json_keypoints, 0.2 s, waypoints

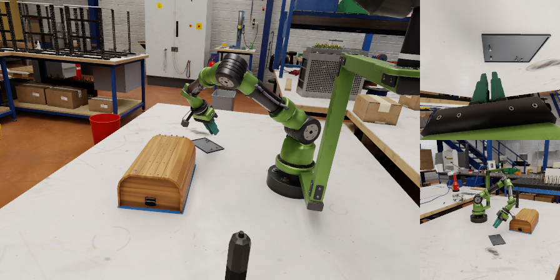R 316 -214 91, -41 -43 -81, 82 -57 -11, 11. Camera 163 890 493, 14 -92 -37, -98 -18 7
{"arm": {"points": [365.0, -162.8, 188.3, 303.6, -205.2, 93.0, 329.0, -222.8, 89.5]}}

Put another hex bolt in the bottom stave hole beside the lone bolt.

{"arm": {"points": [355.6, -165.0, 130.6, 290.3, -221.1, 45.6, 314.6, -240.5, 45.4]}}
